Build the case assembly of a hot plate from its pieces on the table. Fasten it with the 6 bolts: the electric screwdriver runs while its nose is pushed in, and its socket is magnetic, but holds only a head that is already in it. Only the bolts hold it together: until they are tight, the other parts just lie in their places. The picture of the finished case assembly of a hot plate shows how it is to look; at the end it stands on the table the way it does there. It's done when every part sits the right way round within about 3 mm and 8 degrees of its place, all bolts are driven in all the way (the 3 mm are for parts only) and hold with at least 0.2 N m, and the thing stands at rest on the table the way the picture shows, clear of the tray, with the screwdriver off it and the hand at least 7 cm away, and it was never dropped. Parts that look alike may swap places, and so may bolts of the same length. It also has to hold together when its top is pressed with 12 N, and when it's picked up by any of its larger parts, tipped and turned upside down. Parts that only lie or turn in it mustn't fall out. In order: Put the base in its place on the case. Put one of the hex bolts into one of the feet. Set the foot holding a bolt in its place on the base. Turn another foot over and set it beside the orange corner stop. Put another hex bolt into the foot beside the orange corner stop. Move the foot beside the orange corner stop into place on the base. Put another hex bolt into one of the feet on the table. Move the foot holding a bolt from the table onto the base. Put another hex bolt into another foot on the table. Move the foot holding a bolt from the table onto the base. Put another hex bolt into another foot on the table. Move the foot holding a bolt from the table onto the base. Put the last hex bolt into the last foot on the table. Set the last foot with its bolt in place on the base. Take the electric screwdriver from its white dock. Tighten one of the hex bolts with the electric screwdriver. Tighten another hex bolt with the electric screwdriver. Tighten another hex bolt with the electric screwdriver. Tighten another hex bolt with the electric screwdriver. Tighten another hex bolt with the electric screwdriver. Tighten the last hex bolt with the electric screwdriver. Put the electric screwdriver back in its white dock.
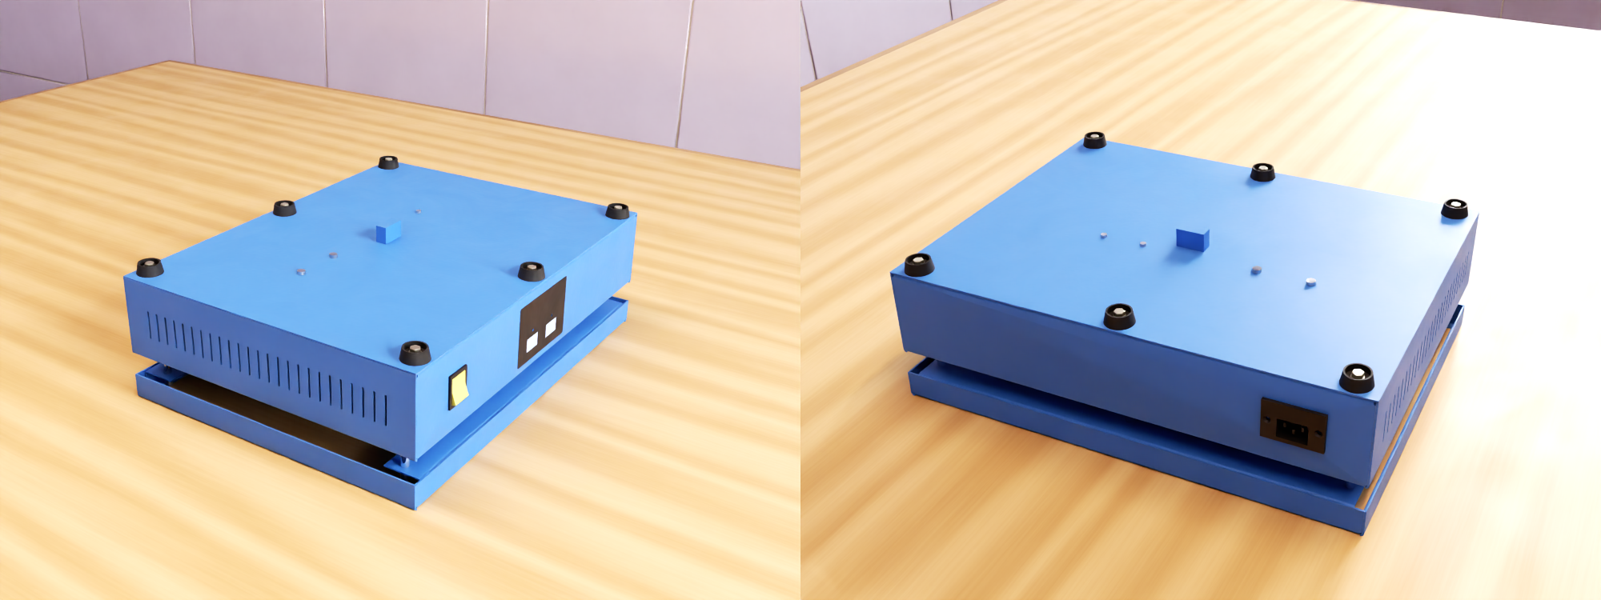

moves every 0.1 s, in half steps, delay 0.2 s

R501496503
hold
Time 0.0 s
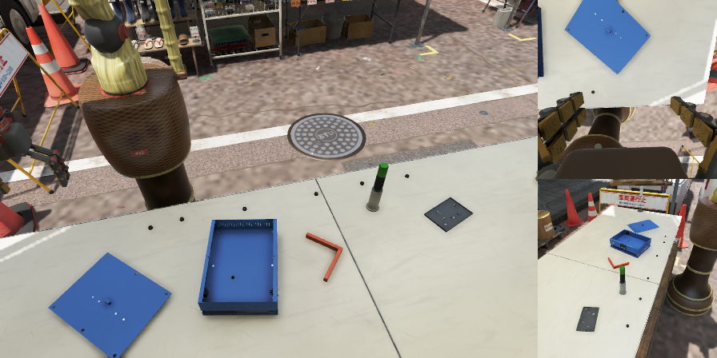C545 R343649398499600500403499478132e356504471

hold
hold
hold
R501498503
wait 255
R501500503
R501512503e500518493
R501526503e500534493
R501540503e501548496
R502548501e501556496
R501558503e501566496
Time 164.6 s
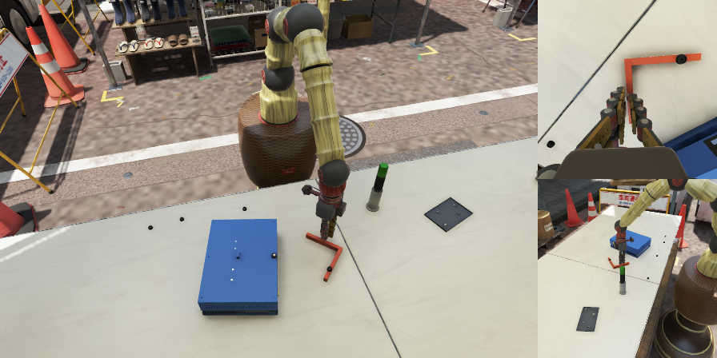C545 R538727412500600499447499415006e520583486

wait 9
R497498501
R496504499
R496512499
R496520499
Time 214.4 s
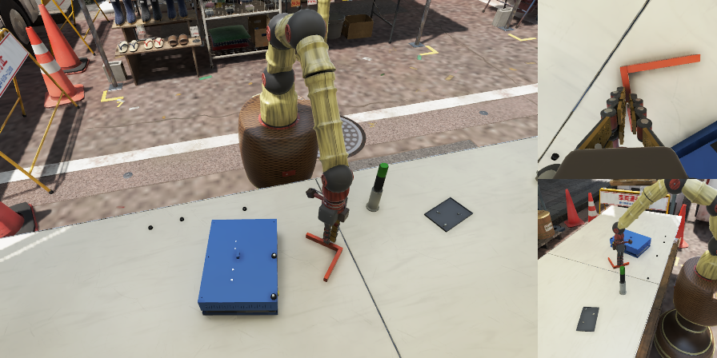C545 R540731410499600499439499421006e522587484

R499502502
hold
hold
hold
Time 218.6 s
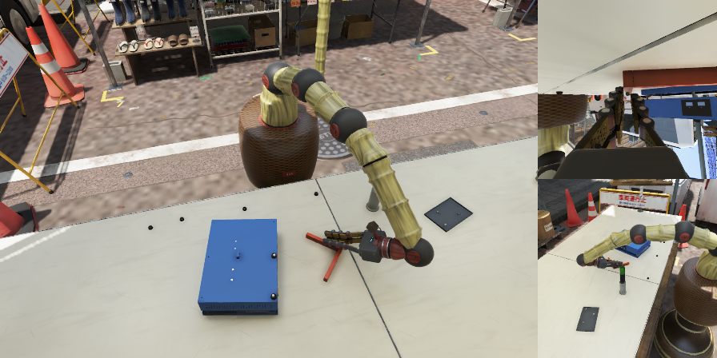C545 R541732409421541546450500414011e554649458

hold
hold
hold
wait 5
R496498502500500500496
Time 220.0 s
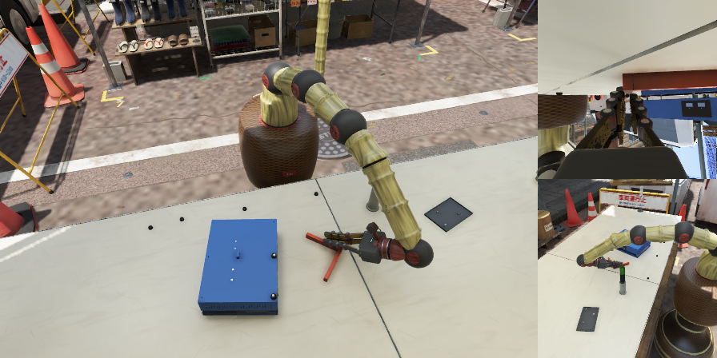C545 R541732409421540546450500414007e554650458

hold
hold
hold
hold
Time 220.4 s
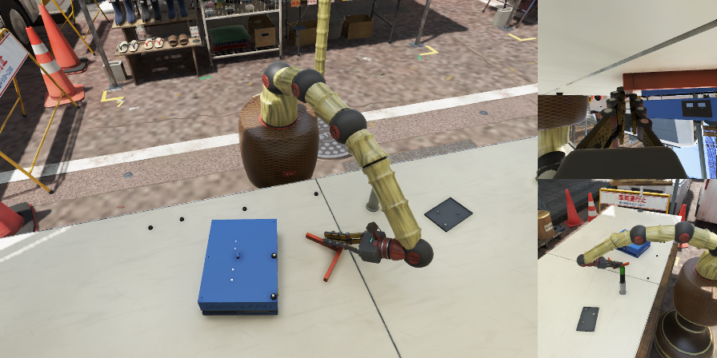C545 R541732410421540546450499414006e554650458

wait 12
R496490502
R496480502
R488462506498500496500
R474448513496500492500
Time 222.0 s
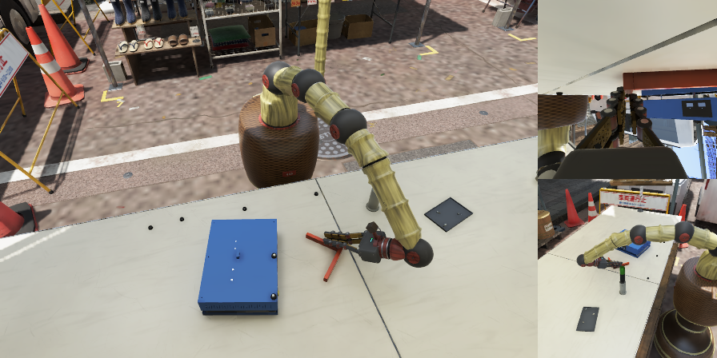C545 R541731410421540546450500414006e554648458

R450448526490500486500
R428464540488500479500e457364514
R412476551485500475500
R405480553483500471500
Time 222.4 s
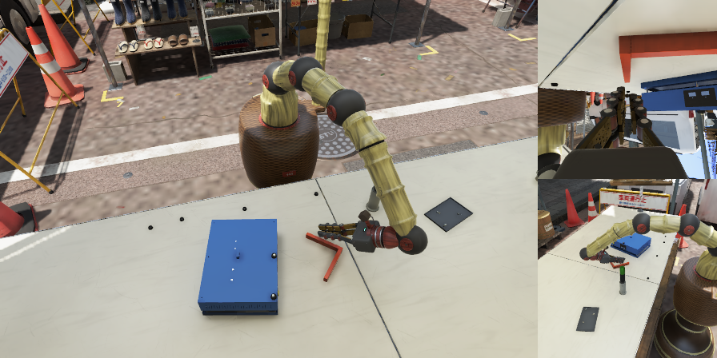C545 R534724413423547544450499413006e551634460

R401490558483500469500
R401488556483502469500
R401492556483502469500
R404498555484500470500
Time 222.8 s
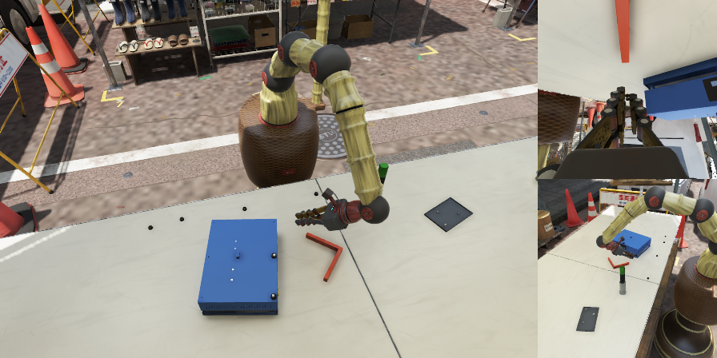C545 R516721424434566537450499413006e538604467

R404506555483500471500
R404514555483500471500
R404520555483500471500
R404524555485500473500e420458535
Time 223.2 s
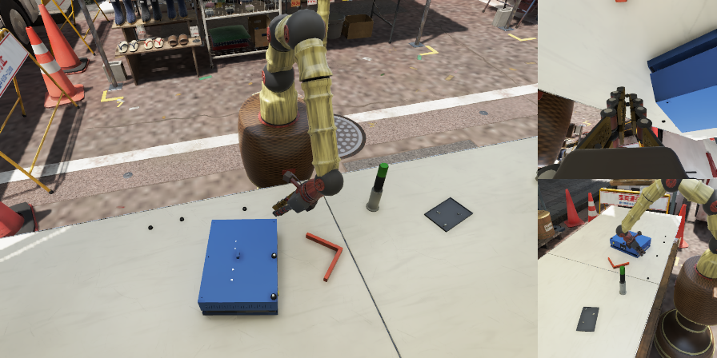C545 R494723436451583527450498414006e516582482

R410526552487500476500
R424526547488500479500
R444526539490500483500
R467516523492500490500
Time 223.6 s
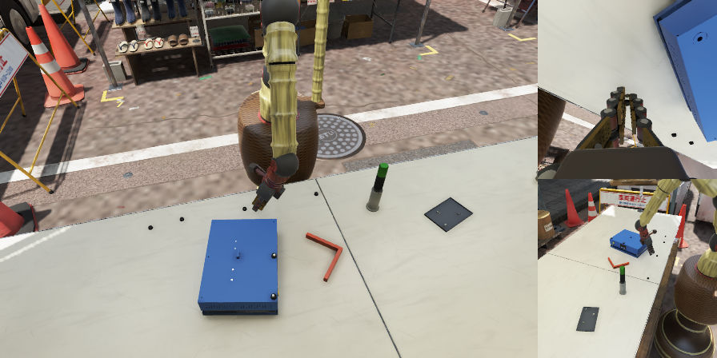C545 R478728445465592519450499414006e504576488

R483508510496500495500
R495502504
hold
hold
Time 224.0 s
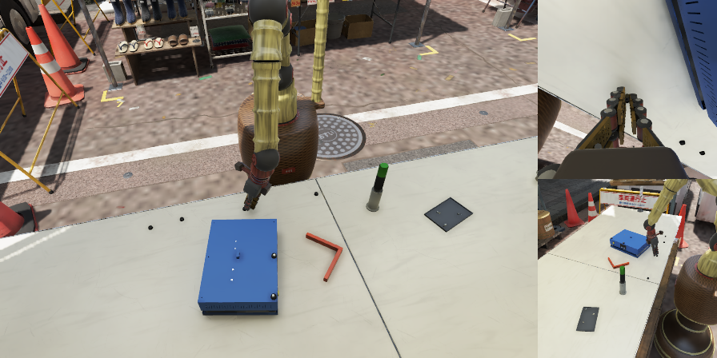C545 R471732450472595515449499414006e497575491

hold
hold
hold
hold
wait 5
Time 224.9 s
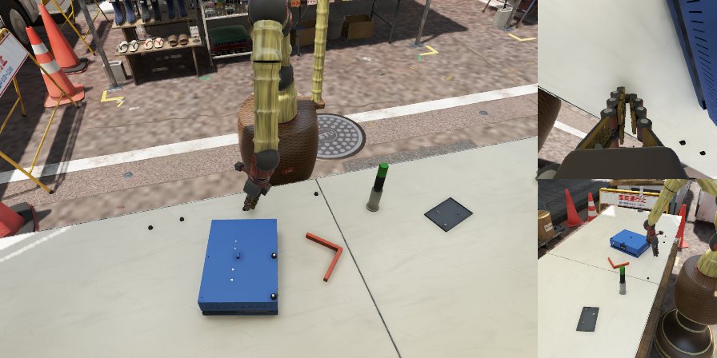C545 R472732450472595515450499414006e497575491

hold
R495498507
R489500512
R481502516
R479502517
R482504512
R491506506
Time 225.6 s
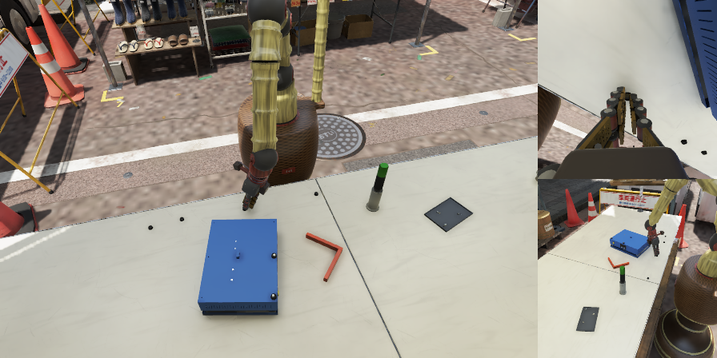C545 R470733451472595515450499414006e496575492

R499506502
hold
hold
R501498503
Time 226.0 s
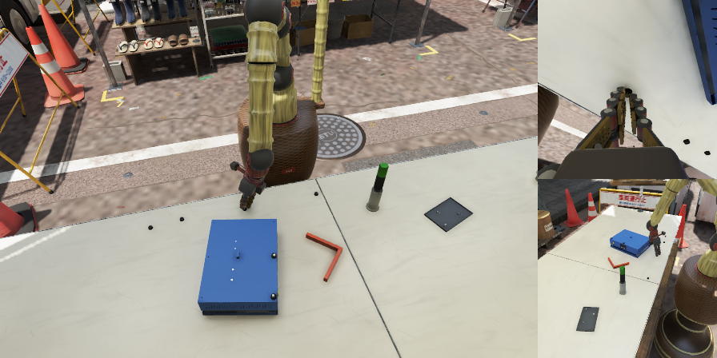C545 R467734453472595515449499414006e494575491

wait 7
R502496501
hold
R500498500
R500500500
hold
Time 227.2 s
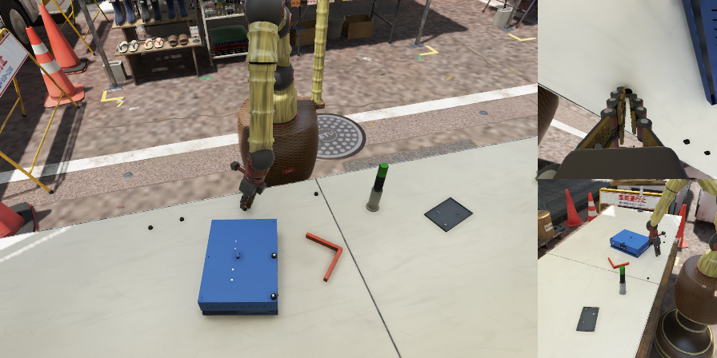C545 R467734453472595515449499414006e494575491

R503498499498500499500
R503498499
R502498501497500493500
R498498503493500485500
R497498505487500476500
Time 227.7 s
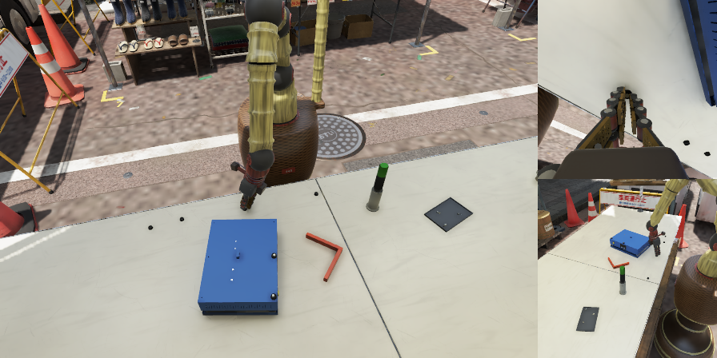C545 R468734452473595514450499414006e494575492

R494498508483500471500
R493498507480500469500
R491500506481500468500
R492498504485500475500
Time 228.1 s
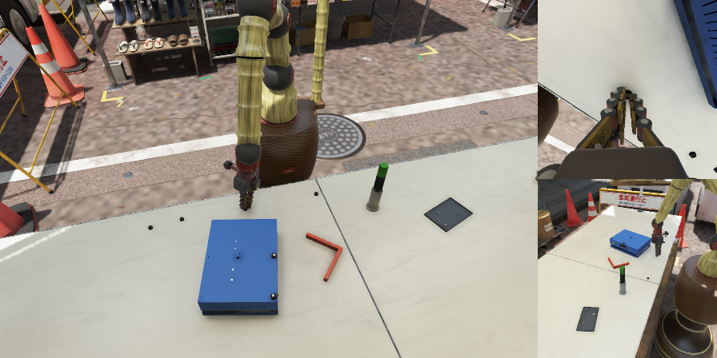C545 R467735453488599506449499414006e489572495

R494498501492500487500
hold
hold
R502496504
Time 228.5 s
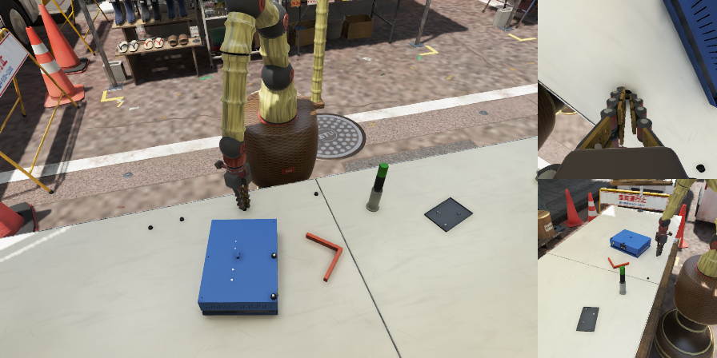C545 R466735453502600497449498414006e481571498

hold
hold
hold
R502496501
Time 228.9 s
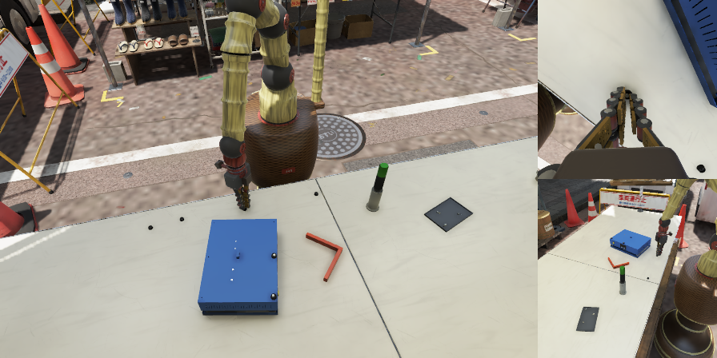C545 R466735454502600497449498414006e481571498

R500494500500500500520
hold
hold
hold
hold
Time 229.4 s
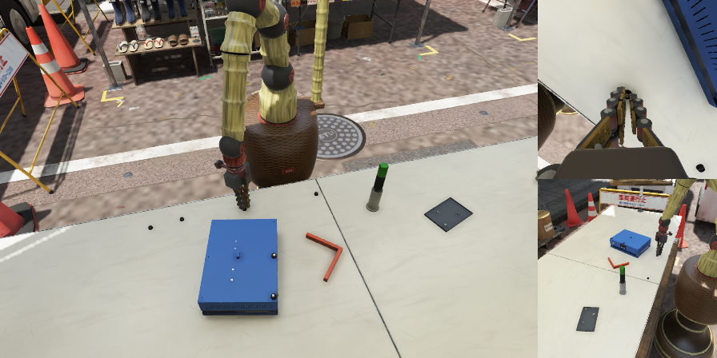C545 R466735453502600497449499414009e481570498

hold
R503498502
R506502499502500504500
R507506497503500507500
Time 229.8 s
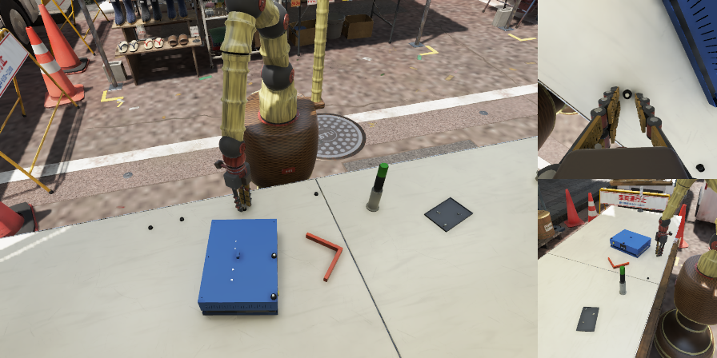C545 R466735453502600497449499414026e481570498

R505506496
R503504499
R501502503
hold
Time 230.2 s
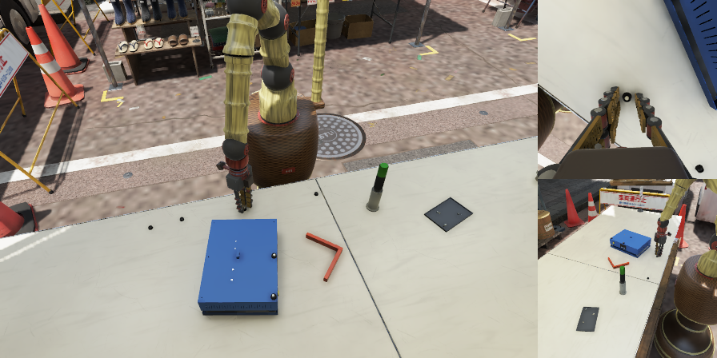C545 R467736452499600498449498414026e482572496

hold
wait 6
R501496503500500500487
hold
hold
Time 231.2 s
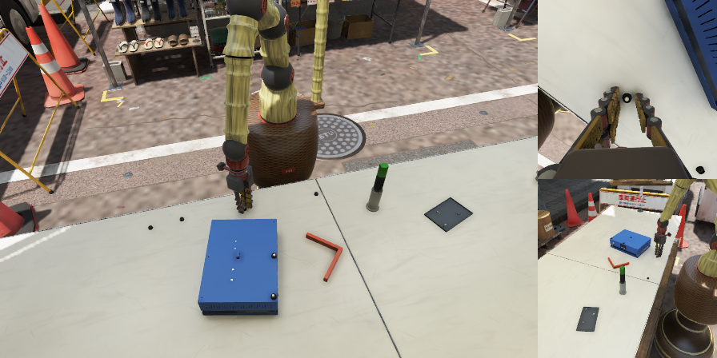C545 R466737453499600499449498414026e482572496

R502498501
hold
R502498501500500500497
hold
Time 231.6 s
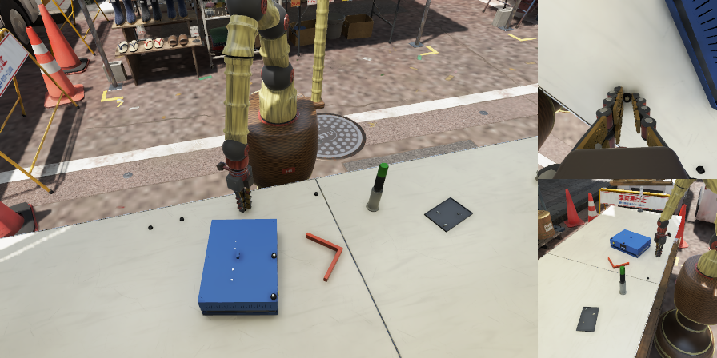C545 R466737453499600499449498414015e482572496

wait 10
R502490501
R502482501
R497464493
R491450482
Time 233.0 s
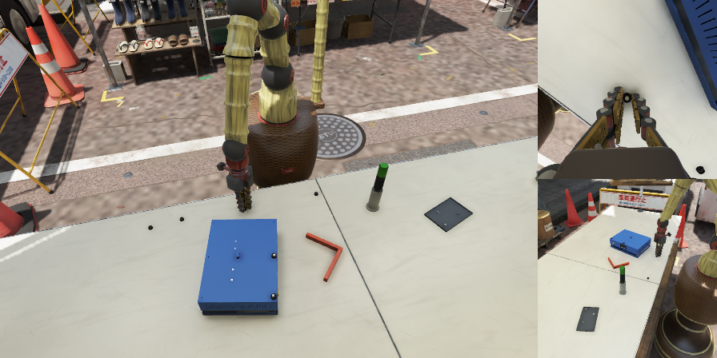C545 R467736452499600499449499414014e483571497

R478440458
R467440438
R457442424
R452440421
